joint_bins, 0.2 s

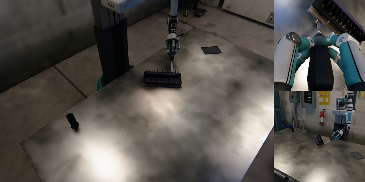R joints -36 66 110 -92 55 -78, 523 80 99, 53 -62 -57, -84 -50 -23, 26, tips 0 -20 145, 19 -6 145, 13 17 146, -13 18 146, -21 -6 145. Torso joints 832. Base. Camera 1103 -917 973, -45 47 -76, 73 69 -1

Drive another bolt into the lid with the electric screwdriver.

128 129 127 129 128 127 18 128 128 128 129 128 128 128 128 128 128 128 128 128 128 128 128 128 128 128
